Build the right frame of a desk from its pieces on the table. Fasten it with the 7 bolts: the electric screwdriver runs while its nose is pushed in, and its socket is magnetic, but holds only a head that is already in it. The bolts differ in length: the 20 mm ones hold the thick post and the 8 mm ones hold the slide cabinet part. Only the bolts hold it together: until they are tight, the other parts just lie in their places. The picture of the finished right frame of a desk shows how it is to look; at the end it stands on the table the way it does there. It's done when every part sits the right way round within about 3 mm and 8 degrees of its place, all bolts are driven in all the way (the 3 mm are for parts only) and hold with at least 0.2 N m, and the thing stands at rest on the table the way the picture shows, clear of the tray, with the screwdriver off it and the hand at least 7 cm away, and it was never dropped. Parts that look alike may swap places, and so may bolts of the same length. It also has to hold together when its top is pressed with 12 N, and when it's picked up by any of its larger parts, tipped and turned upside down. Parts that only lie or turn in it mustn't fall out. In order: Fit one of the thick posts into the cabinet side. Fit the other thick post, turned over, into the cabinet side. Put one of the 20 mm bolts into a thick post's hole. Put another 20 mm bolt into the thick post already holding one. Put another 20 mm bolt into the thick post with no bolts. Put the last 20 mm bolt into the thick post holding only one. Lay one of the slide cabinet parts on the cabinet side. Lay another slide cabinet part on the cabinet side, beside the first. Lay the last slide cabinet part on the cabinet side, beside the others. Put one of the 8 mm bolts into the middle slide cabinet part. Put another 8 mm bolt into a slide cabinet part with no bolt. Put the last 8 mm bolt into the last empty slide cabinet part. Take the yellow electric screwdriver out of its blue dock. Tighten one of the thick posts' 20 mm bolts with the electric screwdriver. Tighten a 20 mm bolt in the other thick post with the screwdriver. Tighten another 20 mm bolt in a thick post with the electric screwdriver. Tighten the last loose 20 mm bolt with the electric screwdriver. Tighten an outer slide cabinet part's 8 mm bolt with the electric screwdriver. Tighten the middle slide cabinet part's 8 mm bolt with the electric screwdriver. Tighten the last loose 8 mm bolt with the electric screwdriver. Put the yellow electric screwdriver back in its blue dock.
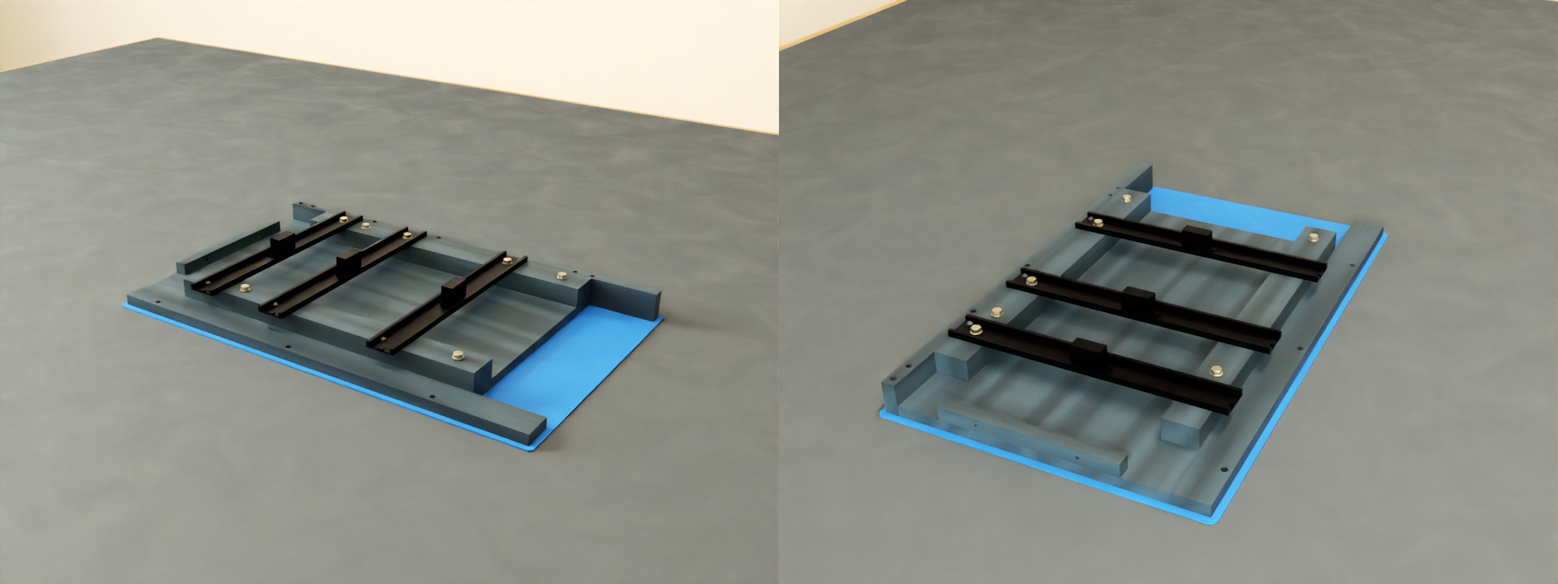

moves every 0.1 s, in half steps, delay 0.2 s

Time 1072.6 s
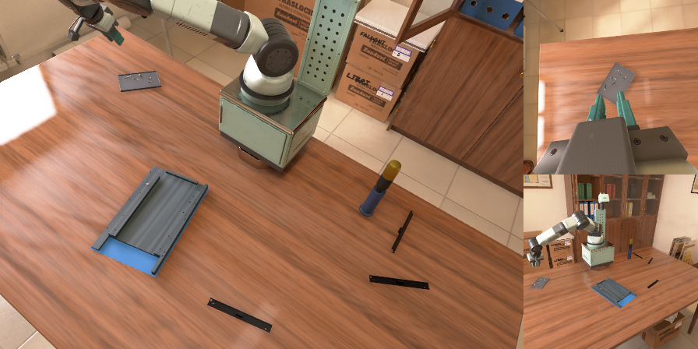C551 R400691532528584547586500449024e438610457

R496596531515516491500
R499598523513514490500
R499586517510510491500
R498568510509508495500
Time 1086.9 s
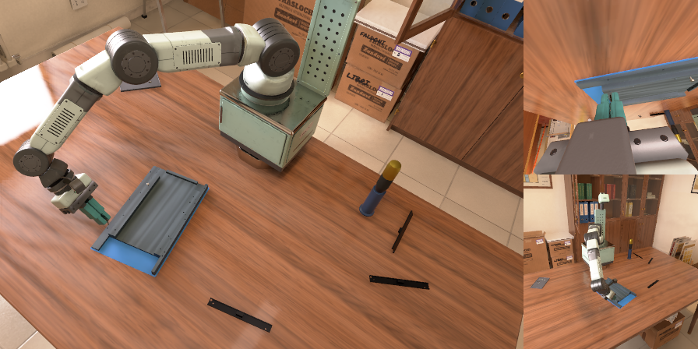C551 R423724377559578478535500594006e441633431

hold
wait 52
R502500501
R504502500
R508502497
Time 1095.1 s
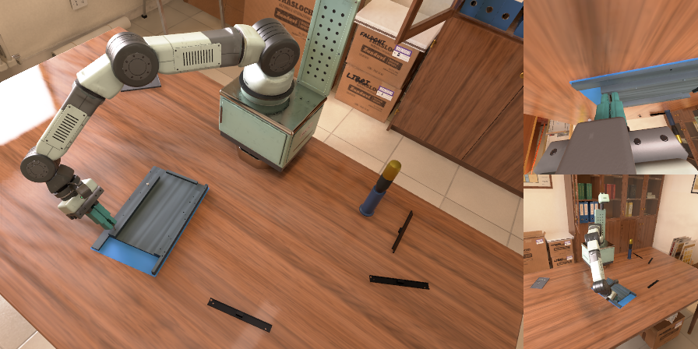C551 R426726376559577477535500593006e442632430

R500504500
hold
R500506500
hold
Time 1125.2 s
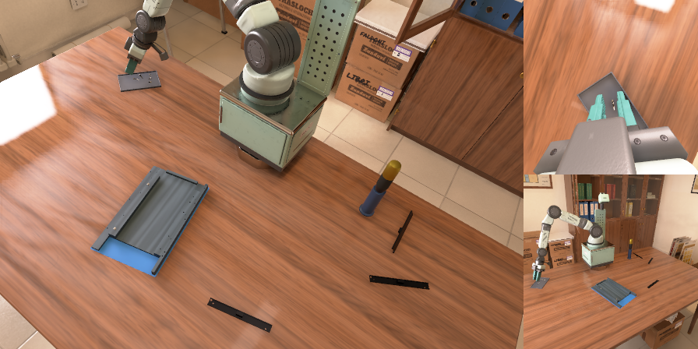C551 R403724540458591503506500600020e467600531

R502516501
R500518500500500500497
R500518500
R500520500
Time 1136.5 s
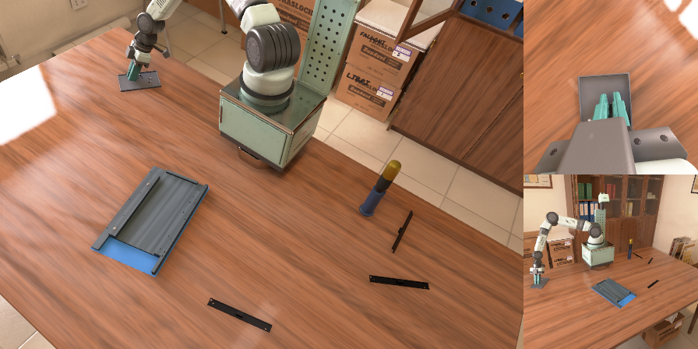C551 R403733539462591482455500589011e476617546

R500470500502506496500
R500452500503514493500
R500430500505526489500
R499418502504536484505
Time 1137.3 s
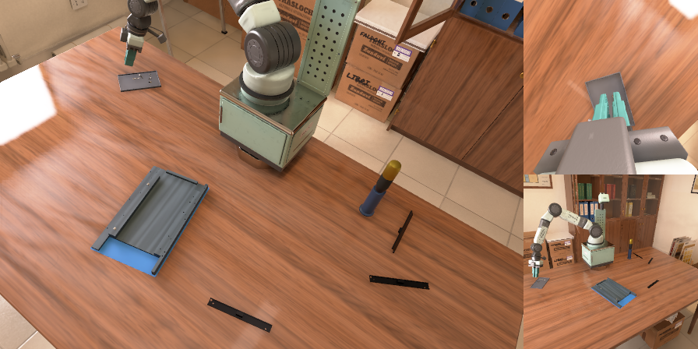C551 R403712539470595495485500599016e469591526

R502444501497560481500e480468435
R504454502496562483500
R504462502494562482500
R504466502492564483504
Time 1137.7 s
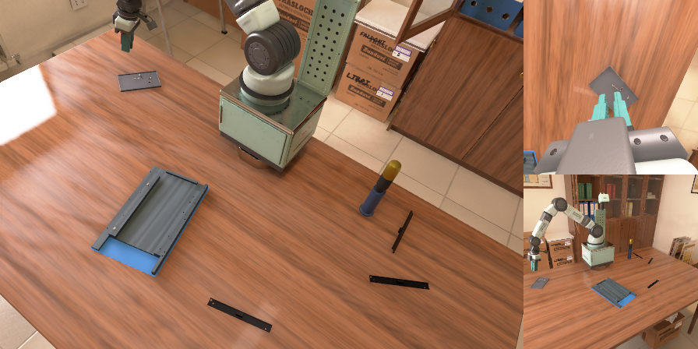C551 R403699540484599504528500596014e465583511

R504474502492562488500
R504480502491562490500
R504486502492562492500
R504492502495562496500
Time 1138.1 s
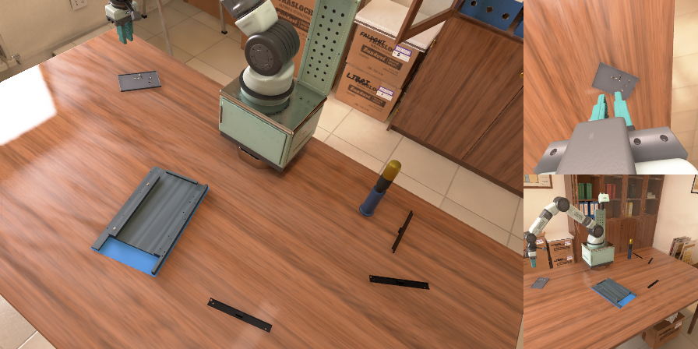C551 R404692540496600503568500573018e461583505

R502496501498562499500
R503500503502562501503
R504504502506562501500
R504508502511564500500
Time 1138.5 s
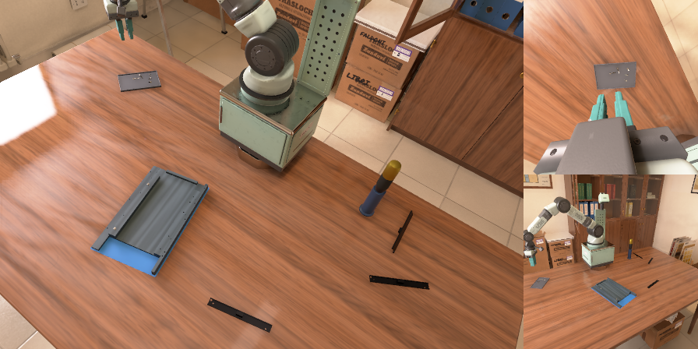C551 R405690540499600501593500535021e459583502

R504514502515562500500e481506464
R504520502517562501500
R504526502518562499500
R504532502518562494506
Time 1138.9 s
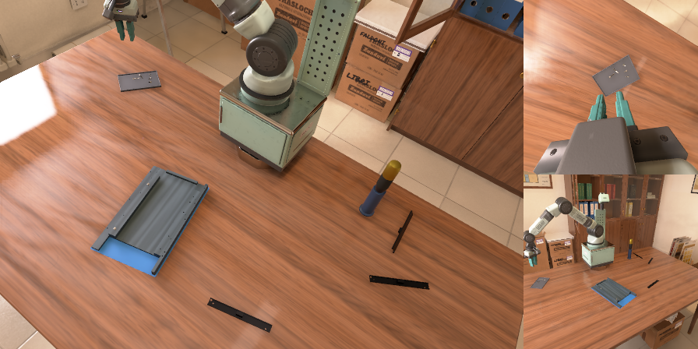C551 R406693541501600510600500490021e454584494

R504540502517562492500
R504546502517562490500
R504556502515560489497
R502566501516556487500
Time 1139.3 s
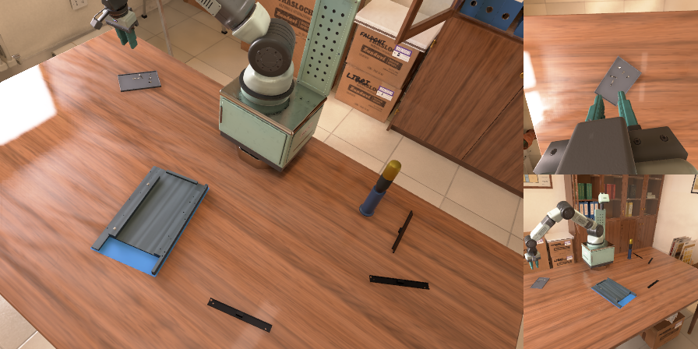C551 R407700541512597519585500447027e445595485

R504574502515554485508
R503576499513546486500
R502570501509534489500
R500556500506522492500
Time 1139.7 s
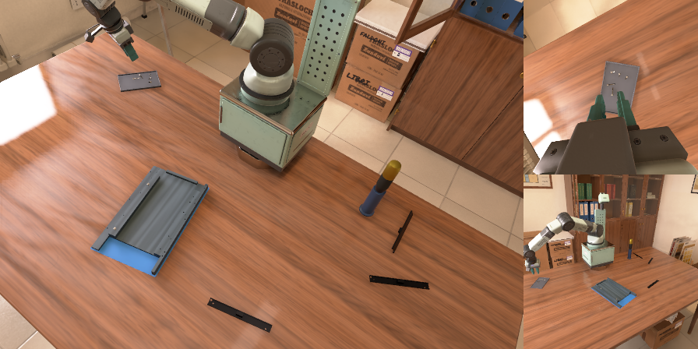C551 R407714541530593521558500418024e436615482

R499536502502512494500
R499518502
hold
R500502500500500500503
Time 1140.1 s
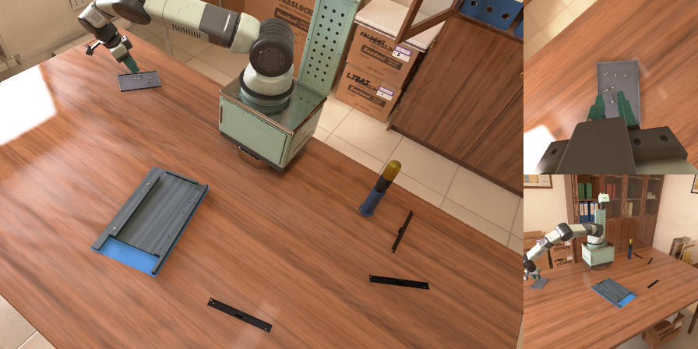C551 R407724542538591519545500411025e434625484

hold
hold
R500500500500500500497
hold
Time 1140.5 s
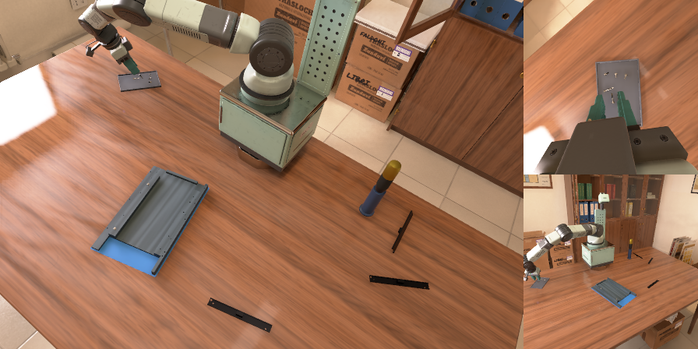C551 R407724542538590519545500411028e434626484

hold
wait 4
R500500500500500500503
hold
R500500500500500500497
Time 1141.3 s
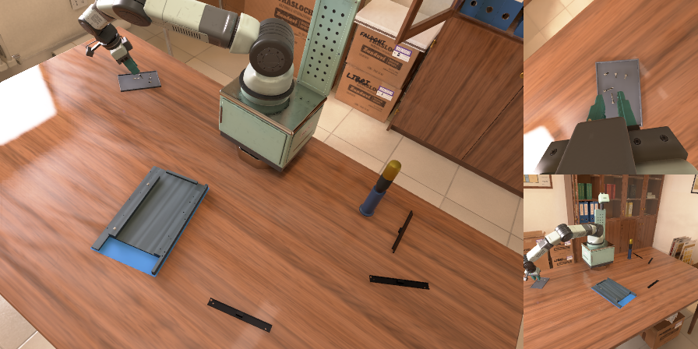C551 R407724542538590519545500411025e434626484

hold
hold
hold
hold
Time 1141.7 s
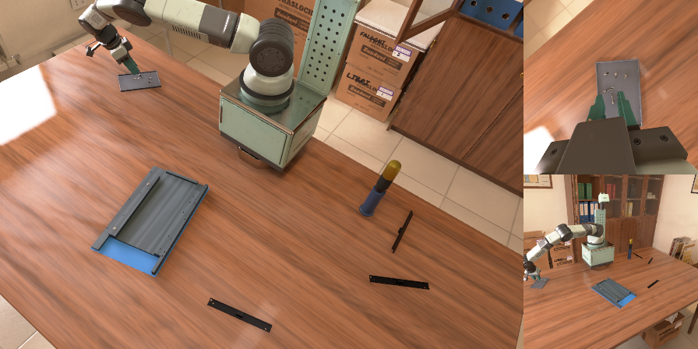C551 R407724542538590519545500411024e434626484

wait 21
R500500500500500500497
R500502500500500500496
R500506500
R498512499500500500497
R500516500
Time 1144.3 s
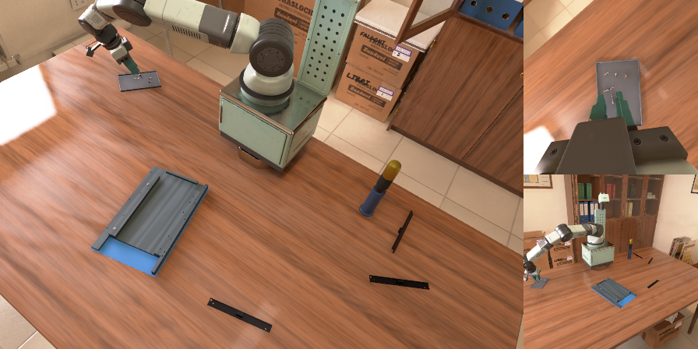C551 R407725542538590519545500411020e434626484

R500518500500500500497
R500518500
R500520500
R500520500
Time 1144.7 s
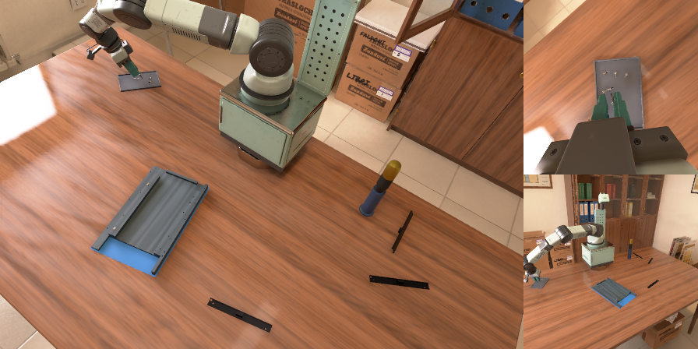C551 R407729541538590519545500411014e433629484

R500518500
R500512500
R500510500
R500506500
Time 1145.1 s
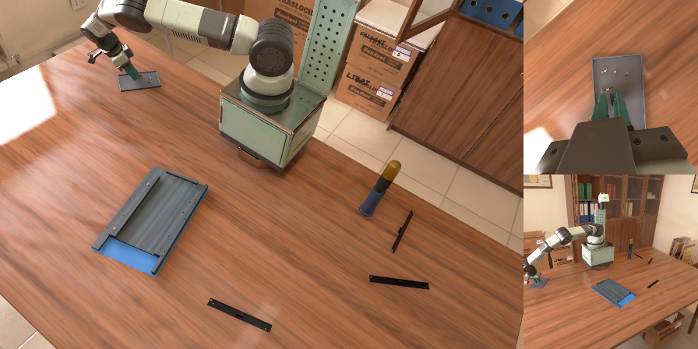C551 R407732541538590519545500411014e433632485

R500504500
hold
R500502500500500500497
R500502500500500500508
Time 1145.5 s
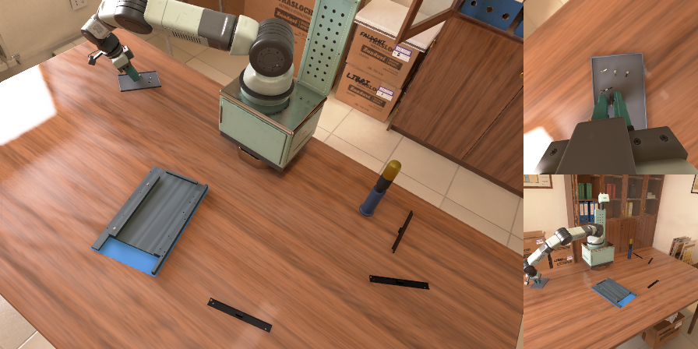C551 R407733541538590519545500411014e433632485

hold
R500502500500500500497
hold
hold
R500502500500500500497
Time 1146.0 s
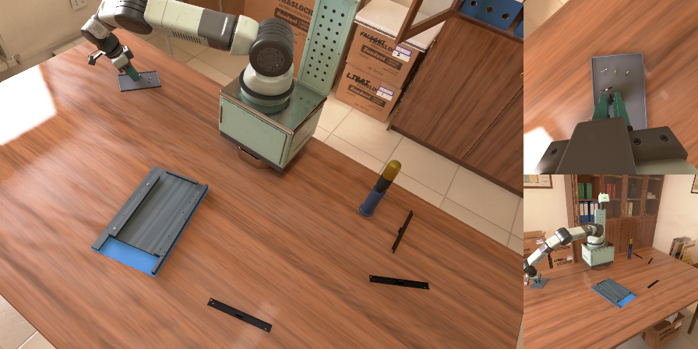C551 R407733541538590519545500411009e433632485

hold
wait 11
R500500500
R500496500
R501492498
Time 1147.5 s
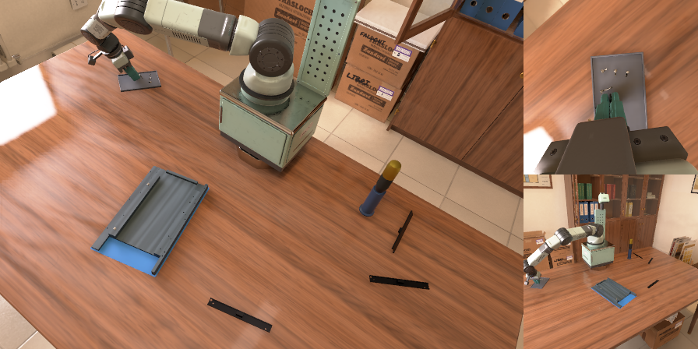C551 R407733541538590519545500411006e433632485

R502492496
R502496494
R500502496
R500506496
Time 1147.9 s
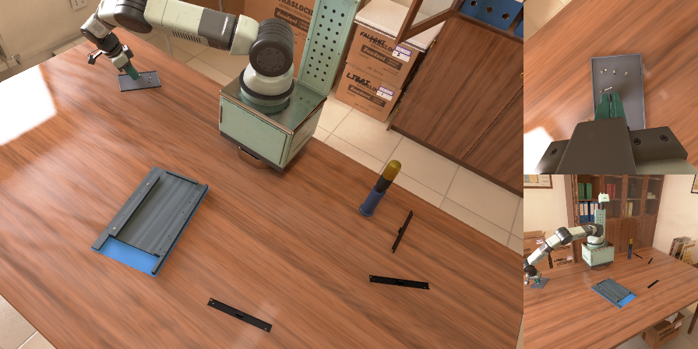C551 R407732541538590519545500411006e433631484

R501508498
R500506500
hold
hold
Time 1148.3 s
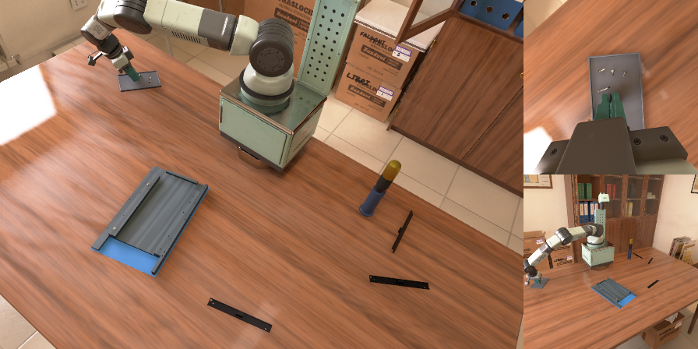C551 R407733540538590519545500411006e433632484

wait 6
R500500500500500500505
hold
hold
hold
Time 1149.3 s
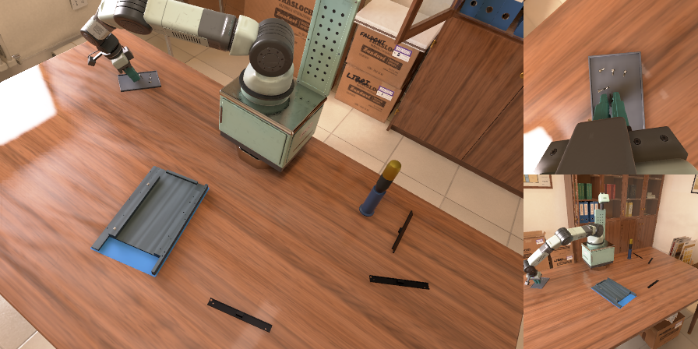C551 R407733540538590519545500411011e433632484

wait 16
R500496500
R500492500500500500505
R500480500502500496500
R500470500503500493506
R500460500508500486500
R500458500511500479505
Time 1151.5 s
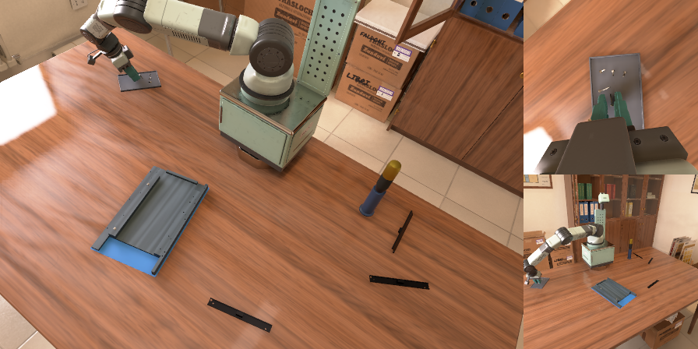C551 R407730540540590520545500411017e433631483

R500468500514500471500
R500478500515500470500
R501492498513500475500
R500504500510500482500
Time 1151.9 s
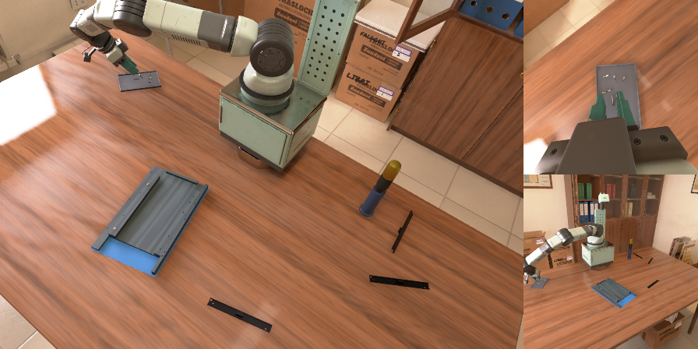C551 R407723540553580527545500411022e432637481

R502510501
R502510501502500496505
hold
R500502500
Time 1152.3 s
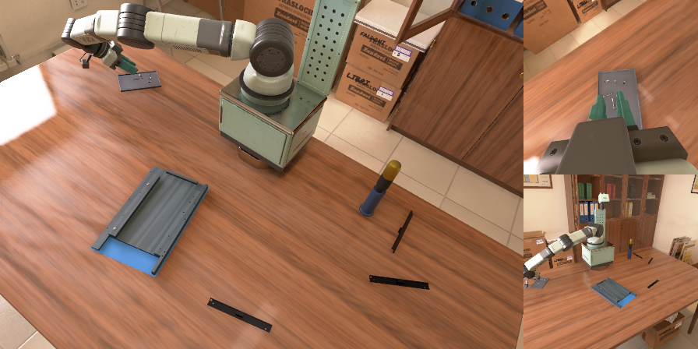C551 R407723540561572531545500411022e433644483

hold
R500500500500500500497
R500500500
hold
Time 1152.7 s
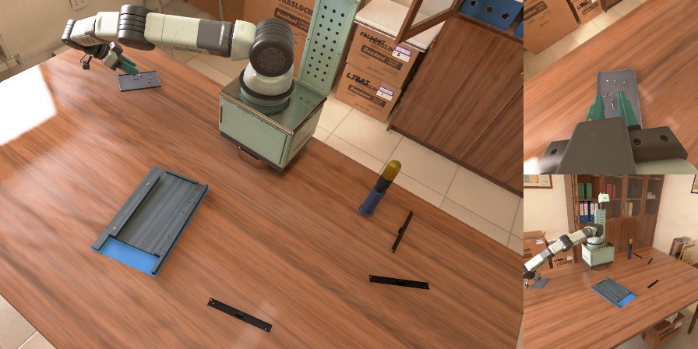C551 R407724540562572531545500411027e433645483

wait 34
R500500500500500500497
R500504500500500500508
R500506500
R500512500500500500497
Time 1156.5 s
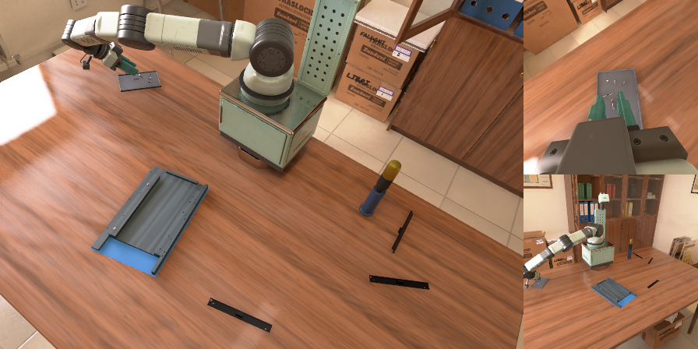C551 R407724540562572531545500411022e433645483

R500516500
R500518500500500500497
R500518500
R497518501
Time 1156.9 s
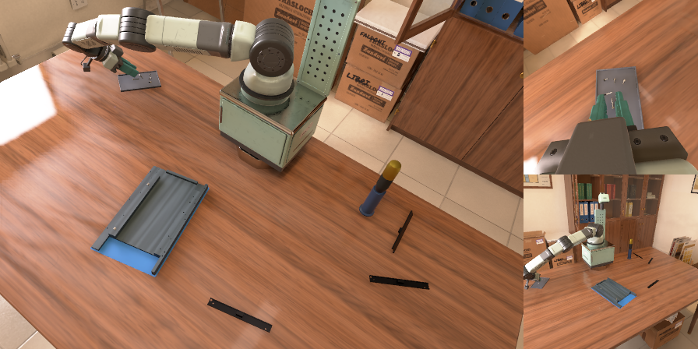C551 R407727540562572531545500411016e433647484

R497520501
R500516500
R500512500
R500508500500500500503
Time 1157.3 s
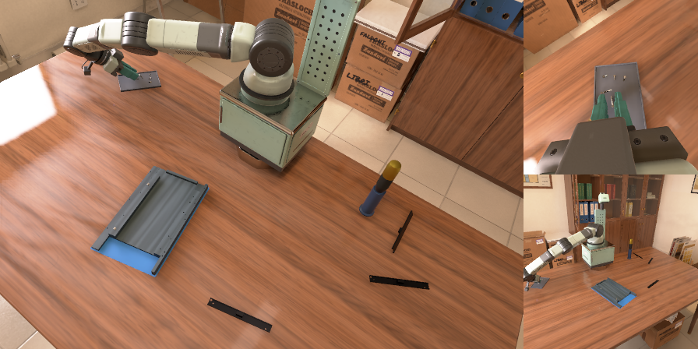C551 R407731540562572531545500411016e434651485

hold
hold
R500500500500500500497
hold
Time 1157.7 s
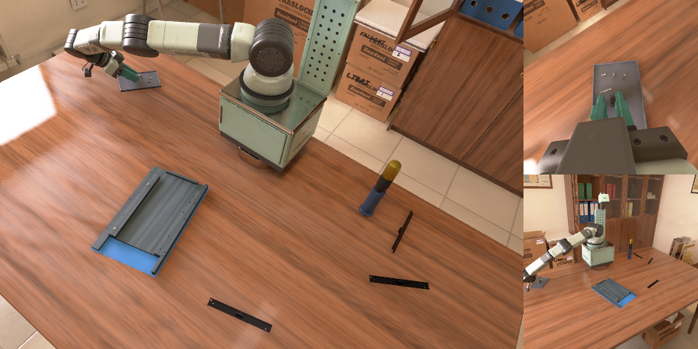C551 R407732540562572531545500411019e434652486

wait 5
R500500500500500500503
hold
hold
R500500500500500500497
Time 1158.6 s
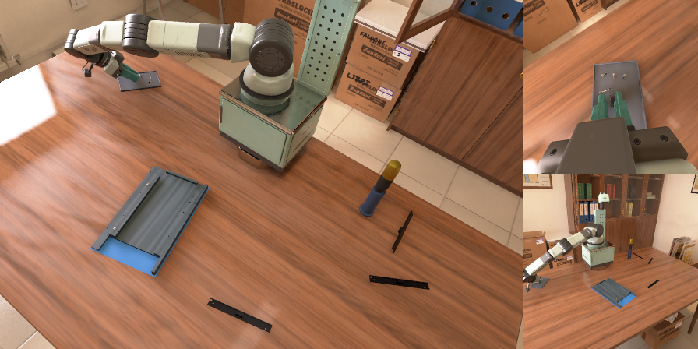C551 R407732540562572531545500411019e434652486

R500500500500500500495
hold
R500502500
R500504500
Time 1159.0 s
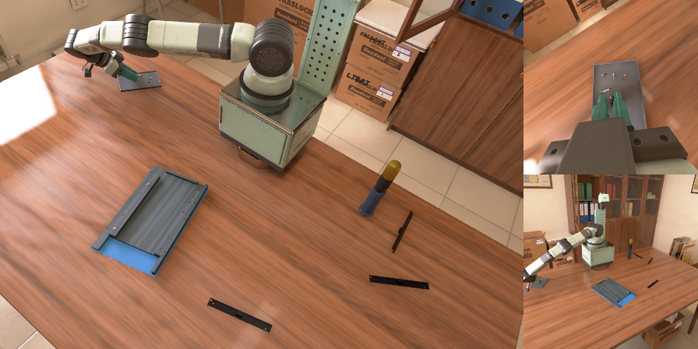C551 R407732540562572531545500411014e434652486

hold
R500502500
R500502500500500500494
R500504500
hold
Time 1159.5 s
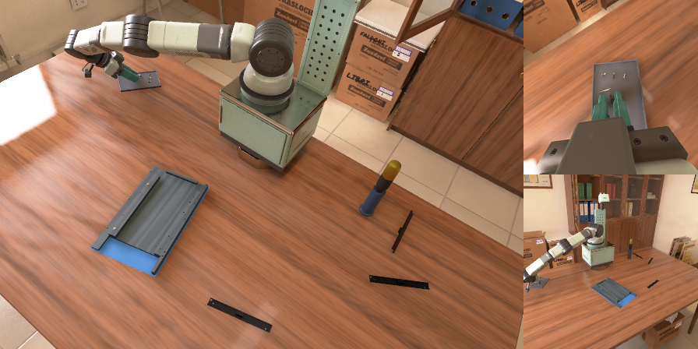C551 R407732540562572531545500411014e434653486

R500504500500500500497
hold
R499504502500500500497
hold
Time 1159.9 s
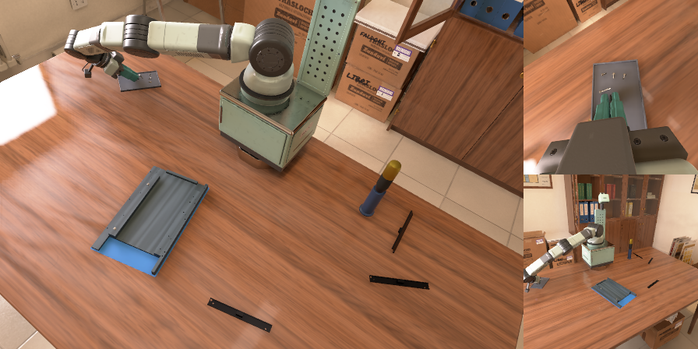C551 R407732540562572531545500411006e434653486

hold
R502504501
hold
hold
hold
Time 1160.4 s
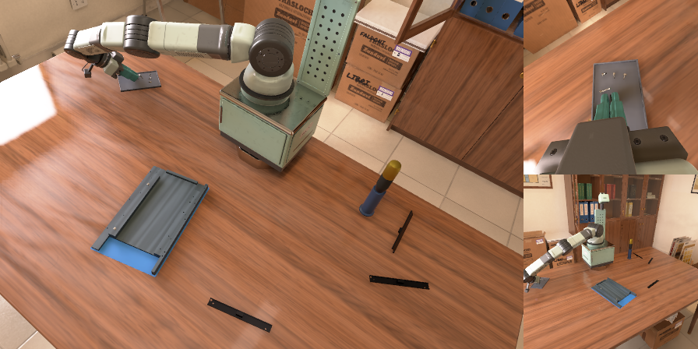C551 R407732540562572531545500411006e434653486

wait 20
R500502500
R501498498
R502490496498496504500
R500478489496490509500
R499466476492484514500
R500460454488476519500
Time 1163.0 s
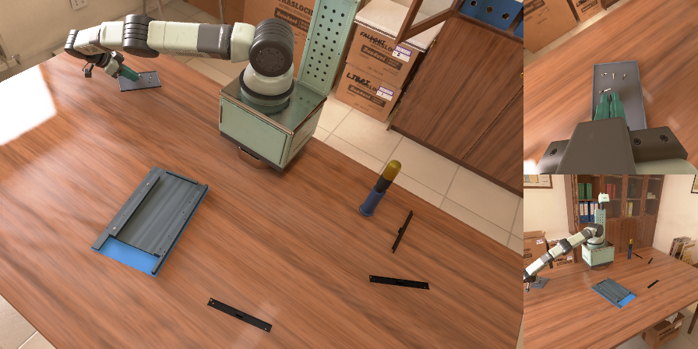C551 R407731540560573532547500412006e433647482

R504460434484468522500e508370421
R509466417484466522500
R513474408483466519500
R514478400482466516500
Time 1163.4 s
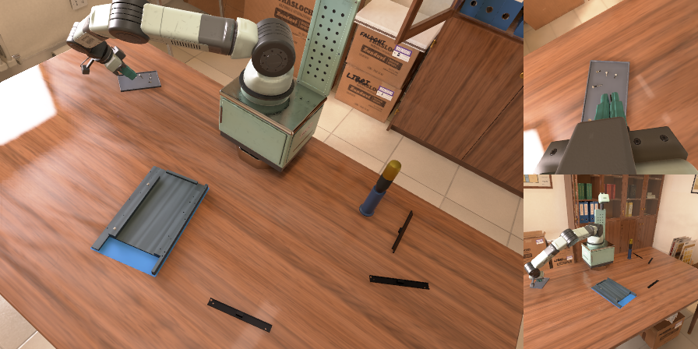C551 R408723529543583534563500422006e434622466

R518480401483466514500
R523484401484468513500
R526486403485468511500
R530486404483468508500
